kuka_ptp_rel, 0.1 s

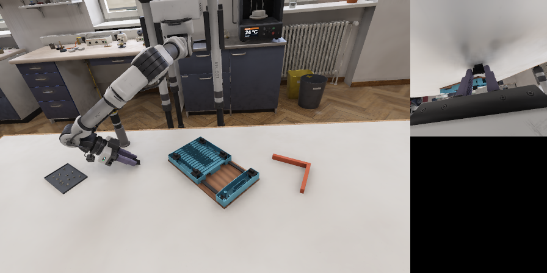R joints 1 97 124 86 74 102 -6, 639 -175 23, -19 69 -70, -96 -27 0, 26. Torso joints 625. Base. Camera 1260 190 573, -81 -9 -58, -6 99 -8

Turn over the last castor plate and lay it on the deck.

PTP_REL {A1 -0.17, A2 0.37, A3 -0.19, A4 0.26, A5 -0.18, A6 0.19, A7 0.03}
GRIP(0.4)
